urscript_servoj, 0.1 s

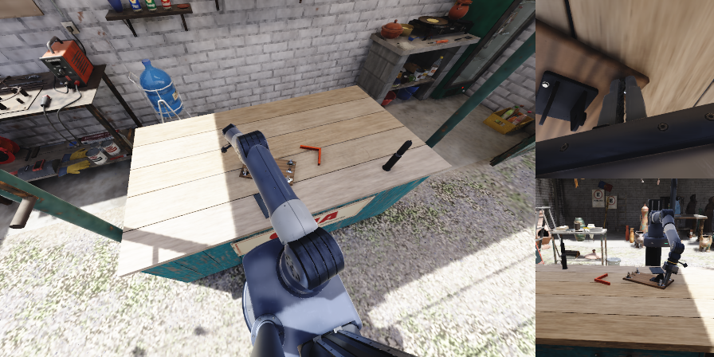R joints -8 90 25 -19 63 85, 736 32 797, 10 -27 -96, 93 36 0, 6. Torso joints 590. Base. Camera 11 132 1604, 54 -18 -82, -31 -95 0
servoj([-0.1407, 1.5626, 0.4342, -0.3250, 1.0918, 1.4802])
rq_move(241)
set_torso([0.590])
set_base([0.000, 0.000, 0.0000])

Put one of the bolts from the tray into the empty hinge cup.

servoj([-0.1412, 1.5686, 0.4240, -0.3240, 1.0957, 1.4788])
rq_move(255)
set_base([0.000, 0.000, -0.0001])
